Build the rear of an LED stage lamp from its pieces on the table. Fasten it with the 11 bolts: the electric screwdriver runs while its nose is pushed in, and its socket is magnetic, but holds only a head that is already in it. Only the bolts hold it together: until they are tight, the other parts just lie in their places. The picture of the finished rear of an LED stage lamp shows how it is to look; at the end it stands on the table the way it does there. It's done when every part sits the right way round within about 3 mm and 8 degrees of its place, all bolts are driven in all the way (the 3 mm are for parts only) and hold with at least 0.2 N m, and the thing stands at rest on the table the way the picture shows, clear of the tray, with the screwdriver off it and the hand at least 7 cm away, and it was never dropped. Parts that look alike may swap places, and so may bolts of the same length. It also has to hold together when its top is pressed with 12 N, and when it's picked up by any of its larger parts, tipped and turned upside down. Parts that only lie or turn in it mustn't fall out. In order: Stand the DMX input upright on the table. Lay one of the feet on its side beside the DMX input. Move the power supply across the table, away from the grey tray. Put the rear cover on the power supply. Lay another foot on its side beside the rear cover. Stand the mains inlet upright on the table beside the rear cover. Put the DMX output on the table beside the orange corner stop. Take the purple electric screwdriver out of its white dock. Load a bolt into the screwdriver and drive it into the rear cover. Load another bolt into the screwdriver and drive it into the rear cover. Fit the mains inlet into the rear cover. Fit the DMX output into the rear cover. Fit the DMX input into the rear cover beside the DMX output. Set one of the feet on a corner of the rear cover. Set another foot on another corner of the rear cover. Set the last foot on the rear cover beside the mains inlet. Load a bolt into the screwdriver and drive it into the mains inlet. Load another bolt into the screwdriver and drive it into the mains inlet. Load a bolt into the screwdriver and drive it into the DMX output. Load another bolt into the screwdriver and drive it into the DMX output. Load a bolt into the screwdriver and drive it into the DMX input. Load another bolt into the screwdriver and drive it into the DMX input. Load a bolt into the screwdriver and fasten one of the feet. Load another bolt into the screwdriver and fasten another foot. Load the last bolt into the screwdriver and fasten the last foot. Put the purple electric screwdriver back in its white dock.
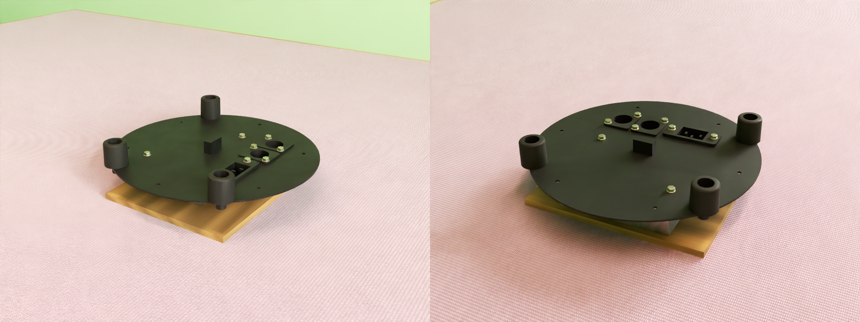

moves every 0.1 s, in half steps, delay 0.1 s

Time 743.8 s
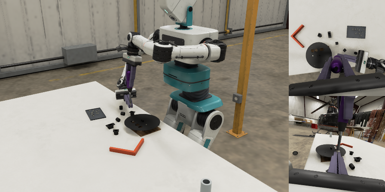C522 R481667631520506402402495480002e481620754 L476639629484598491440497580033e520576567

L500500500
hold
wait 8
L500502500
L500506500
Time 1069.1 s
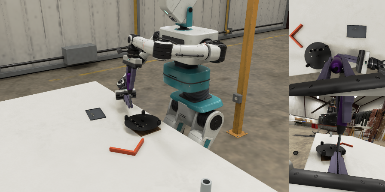C522 R480668632520507402402496480002e491630755 L476642630483598491441497580033e520573568

L501506502
L501504502
L500500502
L500496500
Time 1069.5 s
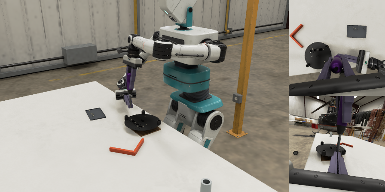C522 R480667632520506402402496480002e491630755 L476641630483598491441498580033e520573568

L502496500
hold
L500500502
hold
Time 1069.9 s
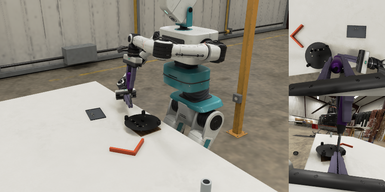C522 R480667632520506402402496480002e491630755 L476641630483598491441498580033e520572568

hold
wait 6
R500500500500500500514
R502500500500500500510
hold
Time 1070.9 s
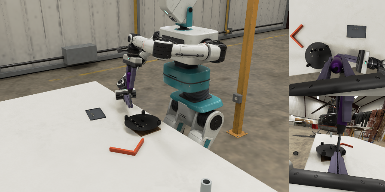C522 R480667632520506402402496480012e491630755 L476641630483598491441497580033e520572568

hold
R500502502
R498504508
R497504514
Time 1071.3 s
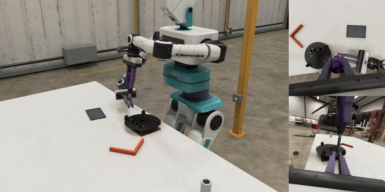C522 R480667632520506402402496480012e492630755 L476641630483598491441497580033e520573568

R496506518
R496506516
hold
R500500502
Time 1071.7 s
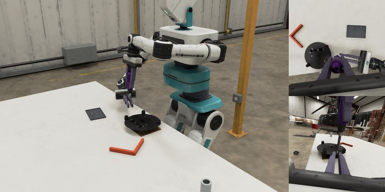C522 R480668635520506402402496480012e492629756 L476641630483598491441497580033e520572568

hold
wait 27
R497500503500500502503 L501498494
R489500512503500507500 L506500475
R477502517508496518500 L510502451
